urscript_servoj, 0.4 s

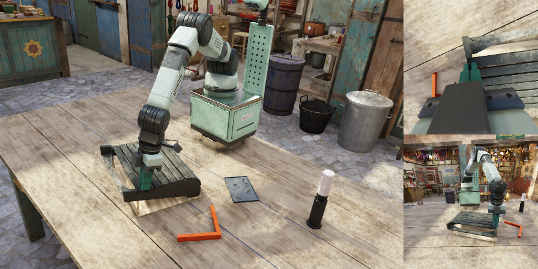R joints -24 56 -2 83 -7 33 41, 561 175 115, 17 -4 -99, -22 -98 0, 6. Camera 998 838 713, -63 -62 -47, -71 70 5
servoj([-0.4127, 0.9760, -0.0409, 1.4459, -0.1185, 0.5843, 0.7104])
rq_move(238)

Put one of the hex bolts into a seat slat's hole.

servoj([-0.4581, 0.9927, -0.0981, 1.4157, -0.0708, 0.6191, 0.8541])
rq_move(246)
